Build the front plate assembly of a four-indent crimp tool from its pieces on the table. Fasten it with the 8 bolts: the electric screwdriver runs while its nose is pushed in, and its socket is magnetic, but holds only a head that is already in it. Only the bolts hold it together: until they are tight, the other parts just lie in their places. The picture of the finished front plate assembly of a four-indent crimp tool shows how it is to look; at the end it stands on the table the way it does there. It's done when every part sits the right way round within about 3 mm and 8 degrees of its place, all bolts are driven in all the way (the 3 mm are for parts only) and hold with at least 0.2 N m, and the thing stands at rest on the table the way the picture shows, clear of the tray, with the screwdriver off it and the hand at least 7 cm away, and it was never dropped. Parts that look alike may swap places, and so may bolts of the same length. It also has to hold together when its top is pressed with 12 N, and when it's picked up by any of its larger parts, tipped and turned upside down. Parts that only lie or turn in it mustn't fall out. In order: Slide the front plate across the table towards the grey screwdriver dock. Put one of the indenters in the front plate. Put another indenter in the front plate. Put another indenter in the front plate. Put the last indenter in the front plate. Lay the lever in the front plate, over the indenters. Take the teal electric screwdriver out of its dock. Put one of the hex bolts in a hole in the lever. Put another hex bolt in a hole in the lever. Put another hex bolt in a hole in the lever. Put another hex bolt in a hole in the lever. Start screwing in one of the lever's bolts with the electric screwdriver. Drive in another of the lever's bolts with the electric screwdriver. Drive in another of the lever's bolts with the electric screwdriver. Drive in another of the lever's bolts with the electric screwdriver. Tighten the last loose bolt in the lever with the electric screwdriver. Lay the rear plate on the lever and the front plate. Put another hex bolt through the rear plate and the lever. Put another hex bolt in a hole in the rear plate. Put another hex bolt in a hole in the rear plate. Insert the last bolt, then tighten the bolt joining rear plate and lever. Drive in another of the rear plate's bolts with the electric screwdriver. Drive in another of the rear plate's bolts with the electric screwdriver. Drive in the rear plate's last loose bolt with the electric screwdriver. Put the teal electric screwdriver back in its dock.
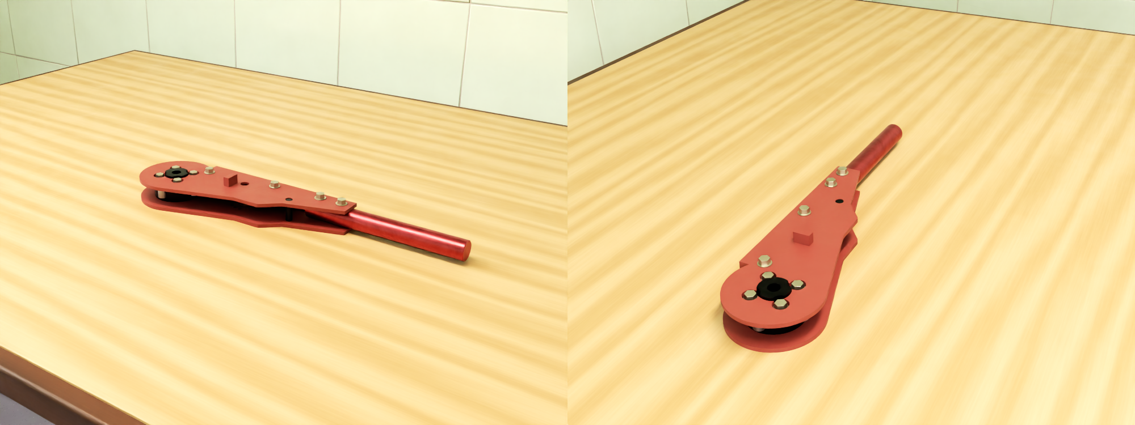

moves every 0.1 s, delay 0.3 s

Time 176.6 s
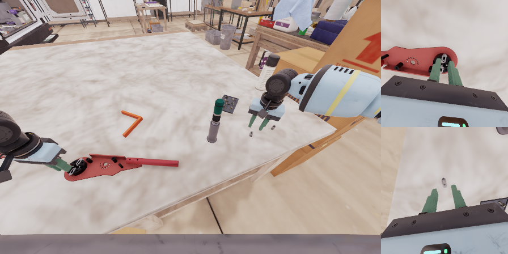C548 R574609344500600500410500543034e617539282 L391608297500600499400500507018e356542229 E500549

hold
hold
hold
hold
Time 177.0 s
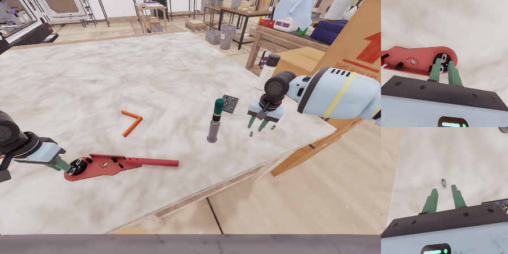C548 R573610344500600500410500544034e617539282 L391607297500600500400500507018e356542229 E500549

R500500500500500500503
hold
R500500500500500500497
hold
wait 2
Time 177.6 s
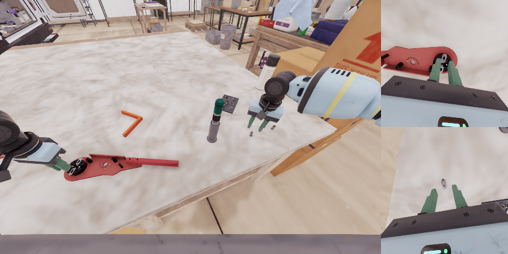C548 R573610344500600500410500544037e617539282 L391607297500600500400500507018e356542229 E500549

hold
hold
R500500500500500500503
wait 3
R500500500500500500503
R500500500500500500497
hold
hold
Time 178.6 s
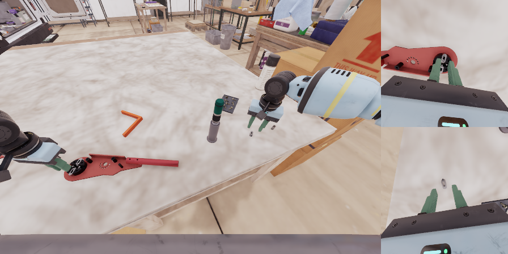C548 R573610344500600500410500544037e617539282 L391607297500600500400500507018e356542229 E500549

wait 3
R500500500500500500503
hold
hold
R500500500500500500497
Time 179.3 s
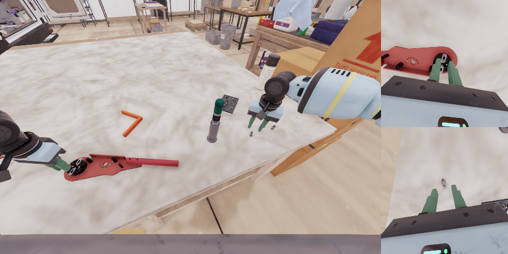C548 R573610344500600500410500544034e617539282 L391607297500600500400500507018e356542229 E500549

hold
hold
hold
hold
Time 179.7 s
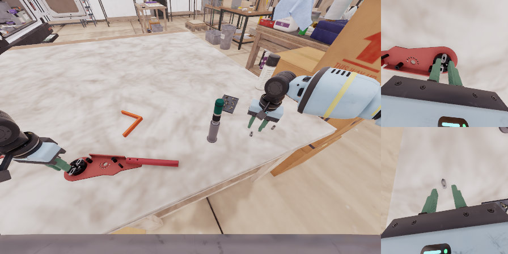C548 R573610344500600500410500544034e617539282 L391607297500600500400500507018e356542229 E500549

hold
R500500500500500500503
hold
R500500500500500500496
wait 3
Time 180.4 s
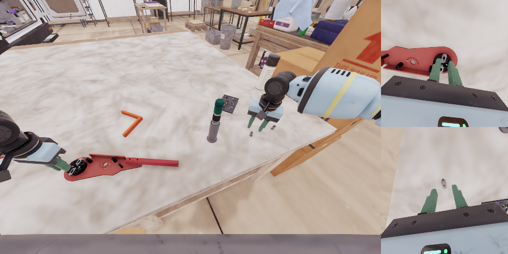C548 R573610344500600500410500544037e617539282 L391607297500600500400500507018e356542229 E500549

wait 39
R500502500
R500509500e499501501
R500516500
R500516500
R501514500
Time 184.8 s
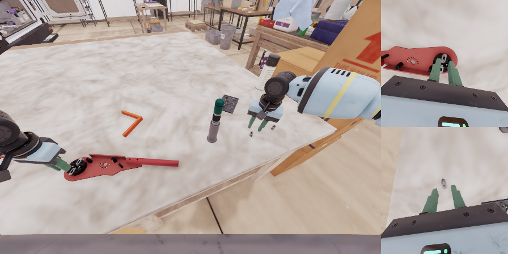C548 R573610344500600500410500544032e617539282 L391607297500600500400500507018e356542229 E500549

R500513500
R500510500
hold
R500501500
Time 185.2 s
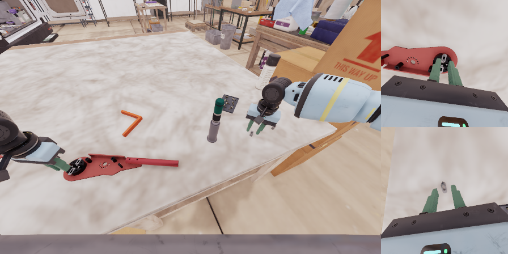C548 R574616344500600500410500544032e616541282 L391607297500600500400500507018e355542229 E500549

hold
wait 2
R500500500500500500497
hold
R500500500500500500497
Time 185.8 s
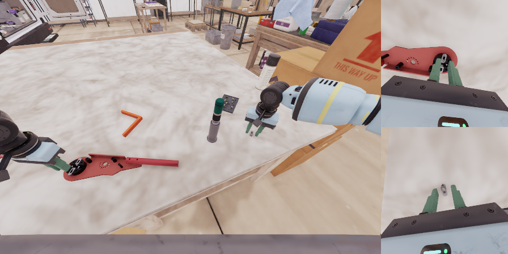C548 R574618344500600500410500544032e616542282 L391607297500600500400500507018e355542229 E500549

R500500500500500500497
hold
R500500500500500500497
hold
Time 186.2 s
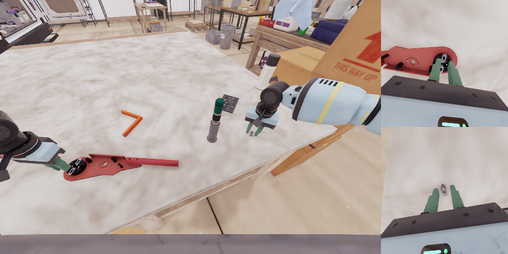C548 R574618344500600500410500544026e616542282 L391607297500600500400500507018e355542229 E500549

R500500500500500500497
hold
R500500500500500500497
hold
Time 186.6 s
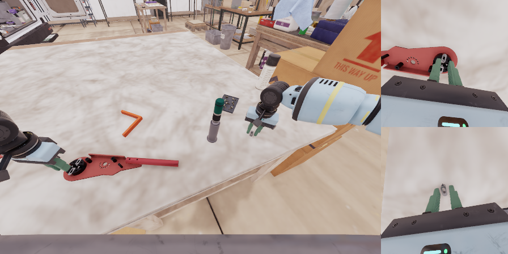C548 R574618344500600500410500544020e616542282 L391607297500600500400500507018e355542229 E500549

R500500500500500500497
hold
R500500500500500500497
hold
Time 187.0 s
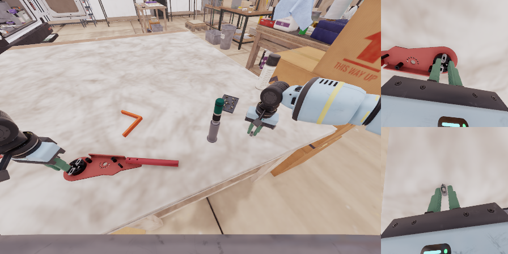C548 R574618344500600500410500544014e616542282 L391607297500600500400500507018e355542229 E500549

R500500500500500500497
hold
hold
hold
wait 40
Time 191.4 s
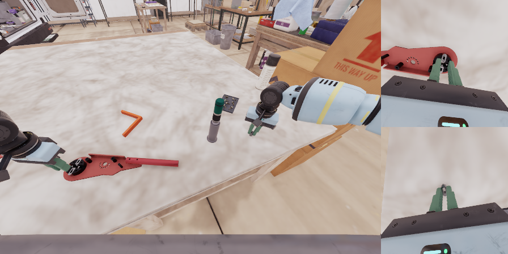C548 R574618344500600500410500544012e616542282 L391607297500600500400500507018e355542229 E500549

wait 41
R500491500
R501480501
R498468503500499500500e500484499
R492462505500497500500
R480465512500490500500
R469474519499483500500
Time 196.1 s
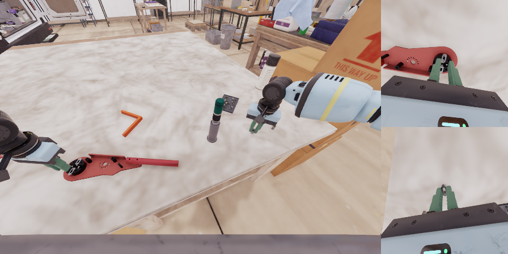C548 R573611345500600500410500543012e616539282 L391607297500600500400500507018e355542229 E500549

R463478523499480500500
R462481525500480500500e461492521
R461482526501480500500
R461483527500480500500
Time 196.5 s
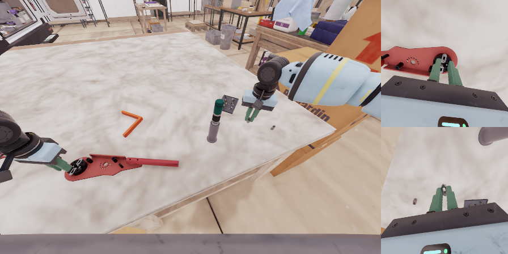C548 R562599352500600500403500523012e606535289 L391608297500600500400500507018e356542230 E500549

R461483526500480500500
R462485524500480500500
R465484521501481500500
R467485517501482500500
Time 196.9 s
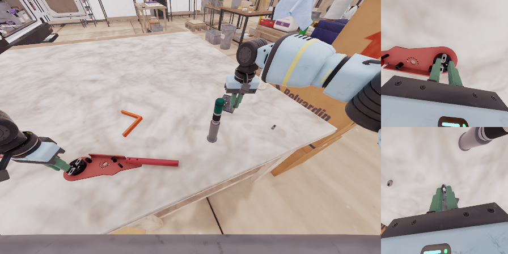C548 R547591362499600499400499497012e591533295 L391607297500600500400500507018e355542229 E500549

R468485511501482500500
R463484499500480500500
R461483488501479500500e479488497
R464484477501481499500 Le500498500
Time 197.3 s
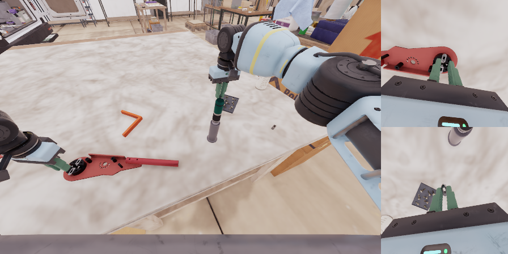C548 R532584370499600500405499469012e567533300 L391607297500600500400500507018e355542229 E500549

R469486469501483500500e517484499
R473490463499485500500 Le500504499
R474483461500486501500e516483497
R476491460499486500500 Le500505499
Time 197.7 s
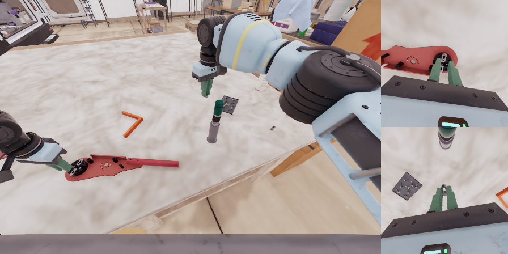C548 R516579364500600500418500442012e558530299 L391609297500600499400500507018e356541230 E500549

R478486464500487500500e506487497
R483490474500491500500 Le500495501
R490500482499494500500
R494496492
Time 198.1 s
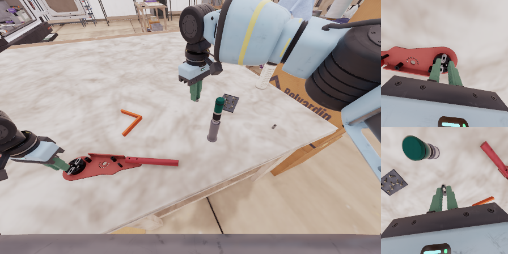C548 R504571347500600501433500426012e564523298 L391606297500600500400500507018e356543229 E500549

hold
R500499500499500500500
hold
R500500500
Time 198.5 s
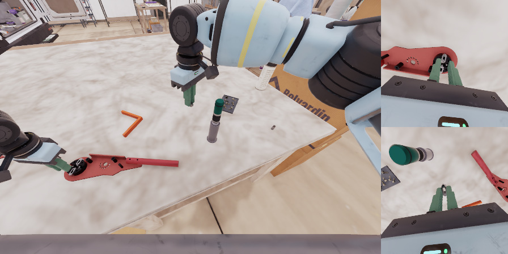C548 R500571341499600500439500421012e565520298 L391608297500600500400500507018e356542229 E500549

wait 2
B500502505
B499507517
B499513531
B498519544
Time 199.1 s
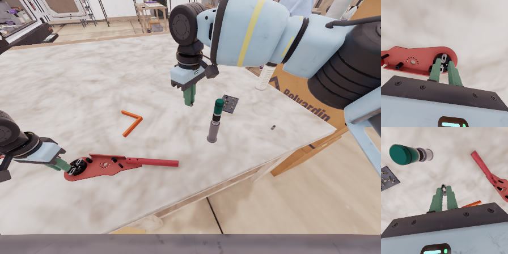C548 R500571341499600500439499421012e565521298 L391607297500600500400500507018e356542229 E500549

B497524555
B496528564
B496530570
B495531574
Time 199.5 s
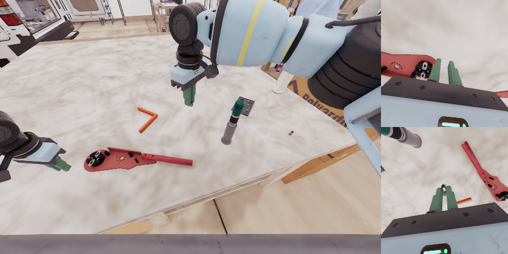C548 R500571341499600500439499421012e568521296 L391607297500600500400500507018e357542232 E500549

B495531574
B496531573
B496529569
B496526561
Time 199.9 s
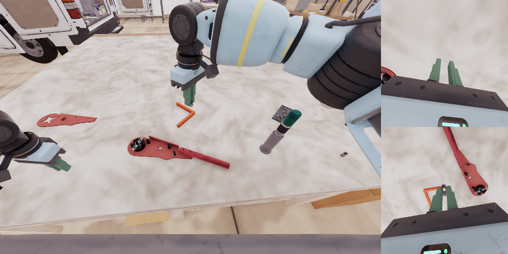C548 R500571341500600499439499421012e569521296 L391607297500600500400500507018e358542233 E500549

B497522551
B498517540
B499511528
B500505514
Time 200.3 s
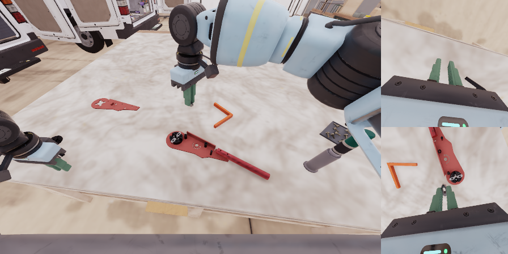C548 R500571341500600500439500421012e565521298 L392608297500600500400500507018e356542229 E500549

hold
hold
hold
hold
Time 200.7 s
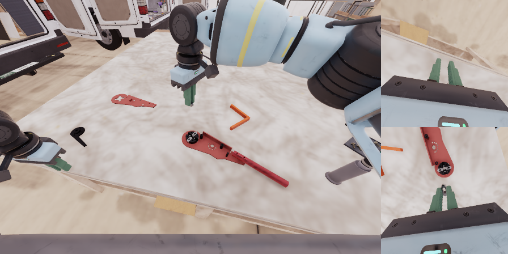C548 R501571341500600500439500421012e565521298 L392608297500600500400500507018e356542229 E500549

hold
hold
hold
hold
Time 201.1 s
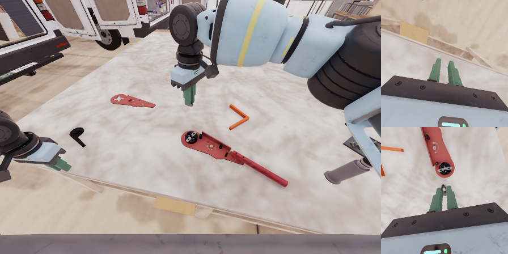C548 R500571341500600500439499421012e565521298 L391607297500600500400500507018e356542229 E500549

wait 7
R500508500
R500520499
R499532499
R498541499
R497546500e499521504
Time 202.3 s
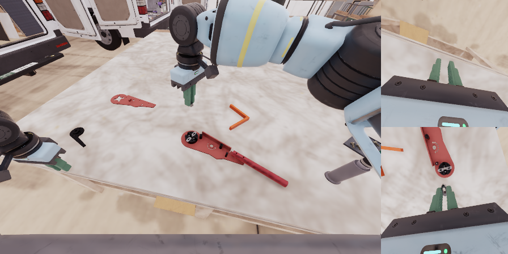C548 R500572341499600500439500421012e565521298 L391607297500600500400500507018e356542229 E500549

R497548500 Le500500500
R498547499
R499544499
R500539499
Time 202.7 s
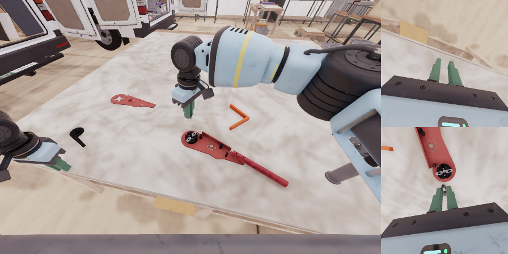C548 R499588340500600500439499421012e565529299 L391607297500600500400500507018e355542229 E500549

R499524500
R499512500
R500505500501500500500
hold
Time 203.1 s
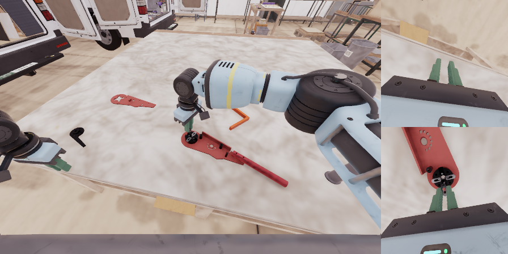C548 R499608340500600499439499421012e564539300 L391608297500600500400500507018e355542229 E500549

hold
hold
hold
hold
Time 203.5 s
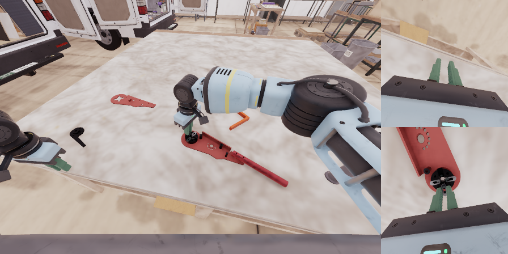C548 R499611340500600500439500421012e564541300 L391607297500600500400500507018e355542229 E500549

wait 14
R500501500
R499504500
R499505500
R500505500
R500504501
hold
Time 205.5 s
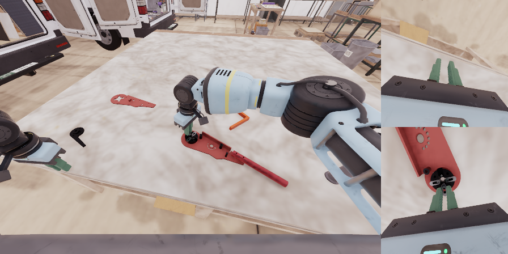C548 R499612340500600500439500421012e564541300 L391607297500600500400500507018e355542229 E500549

R500501501
hold
hold
hold
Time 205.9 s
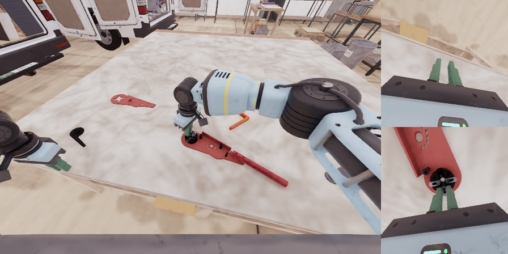C548 R499613340500600500439500421012e563543300 L391607297500600500400500507018e356542229 E500549

R500501500
hold
R499501499
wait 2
R500500500
hold
R500501500
R500502500
R500504500
hold
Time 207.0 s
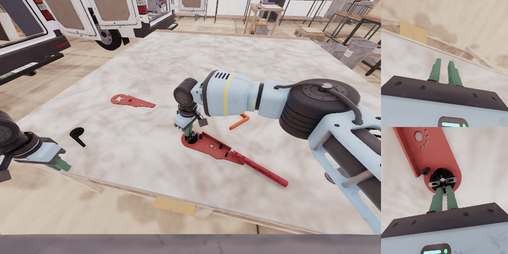C548 R498614340500600500439500421012e563543300 L391607297500600500400500507018e356542229 E500549

hold
hold
hold
hold
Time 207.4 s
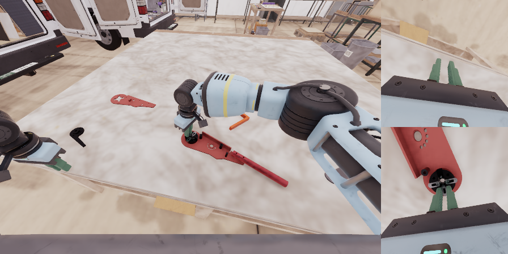C548 R498615340500600500439500421012e563544300 L391607297500600500400500507018e356542229 E500549

hold
R499500500
R498500501
hold
hold
R499500500500500500507
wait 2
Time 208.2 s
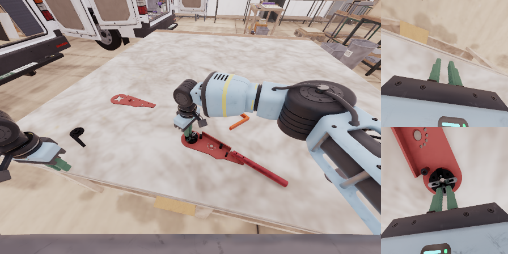C548 R498615340500600500439500421012e562544300 L391607297500600500400500507018e355542229 E500549

hold
hold
hold
hold
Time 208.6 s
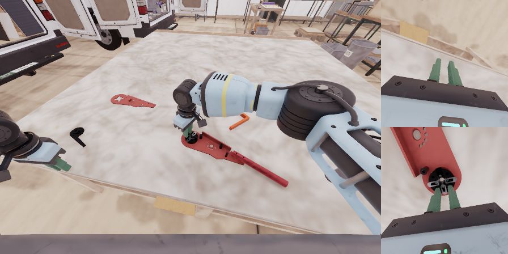C548 R498615340500600500439500421019e562544300 L391607297500600500400500507018e356542229 E500549

hold
R500497500
R500488500
R500481500
R500481500
R501486500
R500493500
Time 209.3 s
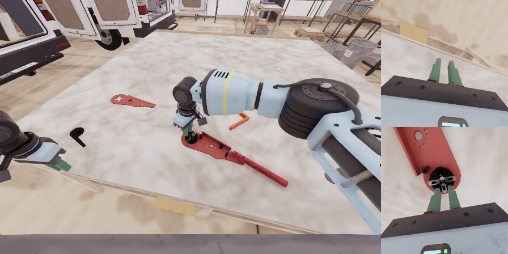C548 R498612340500600500439500421019e563543300 L391607297500600500400500507018e356542229 E500549

hold
hold
hold
hold
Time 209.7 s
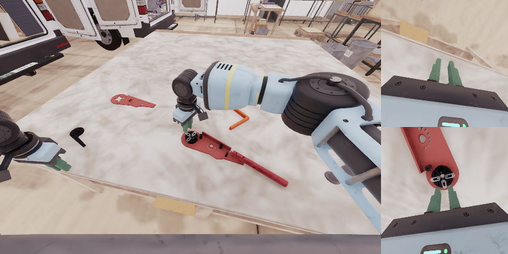C548 R498607340500600500439500421019e563540300 L391607297500600500400500507018e356542229 E500549

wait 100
E488500
E462500
E429500
E402500
E391500
E401500
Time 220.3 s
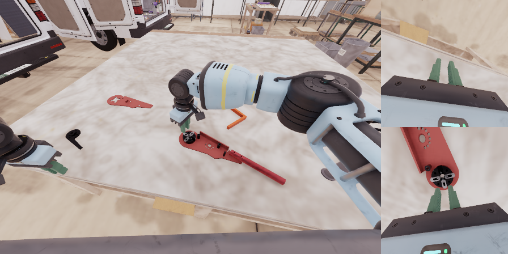C548 R493607340500600500443500418019e560540303 L388607291500600500400500502018e356542222 E497549

E429500
hold
hold
hold
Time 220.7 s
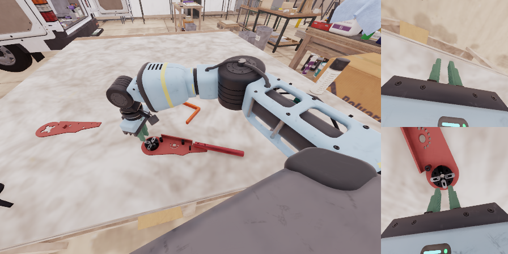C548 R449607327500600500482500402019e525540321 L374607239500600500408500461018e373542163 E473549

hold
hold
hold
hold
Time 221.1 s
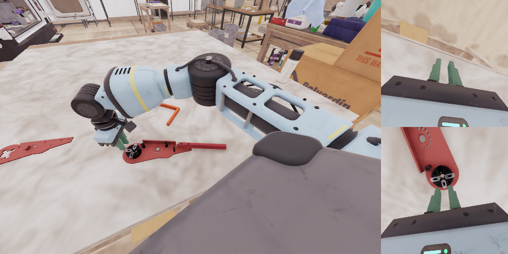C548 R436607319500600500495500400019e513540323 L374607222500600500414500449018e383542146 E465549

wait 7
R501500501
R511500501500503500500e510494506
R522499501500507500500
R533498501500510500500
R543500501499513500500
R548500501499515500500e544492521
R551501501500515500500
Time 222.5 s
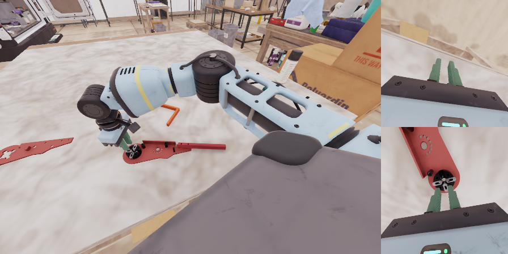C548 R441608320500600500491500400019e517539326 L374608222500600500414500449018e383542147 E465549

R551500500500515500500
R551498501500515500500
R551501501499515499500
R550501501499516499500e546495505
